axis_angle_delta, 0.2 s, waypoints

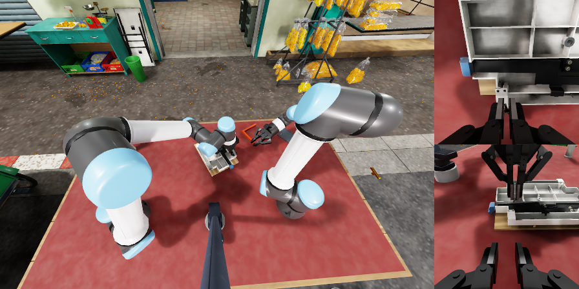R 416 -278 111, -36 80 -47, 91 41 0, 20. L 362 -117 96, 8 -15 -99, 91 42 0, 6. Camera -89 -5 852, 56 -4 -83, -6 -100 0

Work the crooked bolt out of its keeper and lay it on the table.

right position: 0.0 0.0 0.0; rotation: 0.53 0.81 -0.26 0.1
left position: -0.8 1.2 1.0; rotation: 0.40 -0.36 -0.84 5.9; gripper: 0.3
